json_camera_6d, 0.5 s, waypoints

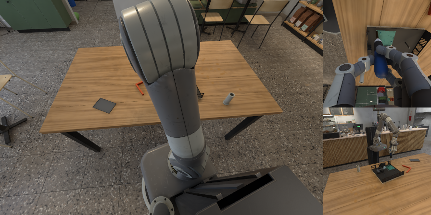R 18 -168 779, 29 40 87, -22 -86 47, 25, tips 0 -18 176, 30 5 173, 0 31 180, -30 6 174. Base. Head -22 57. Camera 781, 0 -55 -84
{"arm": {"position": [0.018, -0.168, 0.779], "rotation": [-0.931, 0.326, 0.165, -0.217, -0.857, 0.468], "gripper": 0.025, "thumb": [0.000, -0.018, 0.176], "index": [0.030, 0.005, 0.173], "middle": [0.000, 0.031, 0.180], "ring": [-0.030, 0.006, 0.174]}, "base": [0.000, 0.000, 0.000], "head": [-0.383, 0.993]}

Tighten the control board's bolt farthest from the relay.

{"arm": {"position": [0.018, -0.166, 0.782], "rotation": [-0.931, 0.325, 0.165, -0.217, -0.858, 0.466], "gripper": 0.010, "thumb": [0.000, 0.002, 0.167], "index": [0.030, 0.005, 0.173], "middle": [0.000, -0.003, 0.167], "ring": [-0.030, 0.005, 0.174]}, "base": [0.000, 0.000, 0.000], "head": [-0.382, 0.994]}
